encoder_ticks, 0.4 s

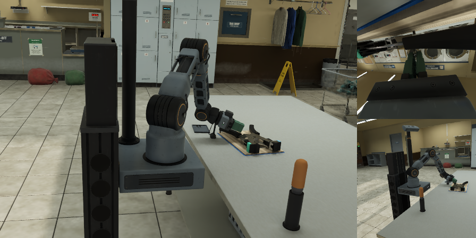R joints -57 46 108 -96 65 -27, 463 310 70, 90 -26 -34, 28 96 0, 5. Torso joints 430. Base. Camera -151 -1150 567, 20 93 -29, 98 -20 5
1403,2576,3281,958,2783,1742,5,430,0,0,2048

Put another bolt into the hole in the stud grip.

1374,2663,3255,894,2963,1823,0,430,0,0,2048
